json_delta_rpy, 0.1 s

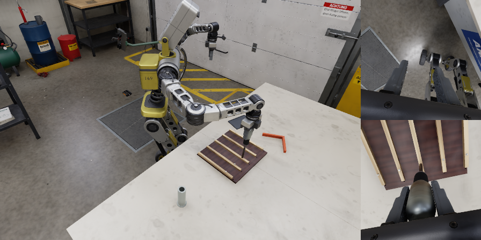R 474 -408 199, 1 0 -100, 71 70 1, 36. L 330 291 320, 0 0 -100, 1 -100 0, 44. Base. Camera 139 -1284 1011, -1 77 -63, 100 2 0

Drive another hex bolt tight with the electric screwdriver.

{"right": {"grip": 0.23}}
